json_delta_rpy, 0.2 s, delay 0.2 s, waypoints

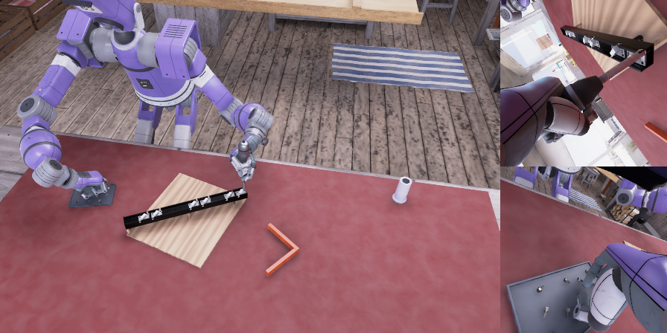R 497 -25 12, -2 0 -100, -80 61 2, 3, tips 18 34 107, 18 60 108, 7 44 74, -10 40 66. L 457 520 170, 84 51 -19, -48 86 16, 0, tips 37 -65 102, 20 -35 72, 5 -34 71, -9 -30 67. Base. Camera 1317 710 1082, -70 -15 -70, -21 98 -1

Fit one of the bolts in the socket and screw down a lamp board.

{"right": {"position": {"x": 0.1, "y": 0.2, "z": -5.8}, "rotation": {"roll": 0.8, "pitch": -0.5, "yaw": 0.0}, "thumb": {"thumb_x": 0.6, "thumb_y": -0.2, "thumb_z": 0.2}, "index": {"index_x": 0.0, "index_y": 0.0, "index_z": -0.1}, "middle": {"middle_x": 0.0, "middle_y": 0.1, "middle_z": 0.2}, "ring": {"ring_x": 0.0, "ring_y": 0.3, "ring_z": -0.2}}, "left": {"position": {"x": 1.3, "y": 0.0, "z": -3.8}, "rotation": {"roll": 0.1, "pitch": -0.3, "yaw": -0.2}, "thumb": {"thumb_x": -2.0, "thumb_y": -8.7, "thumb_z": -5.0}, "index": {"index_x": 2.8, "index_y": -8.1, "index_z": -16.9}, "middle": {"middle_x": 0.2, "middle_y": -8.1, "middle_z": -14.9}, "ring": {"ring_x": -1.4, "ring_y": -12.2, "ring_z": -16.9}}, "base": {"forward": -0.1, "left": 0.4, "turn_left": 0.0}}
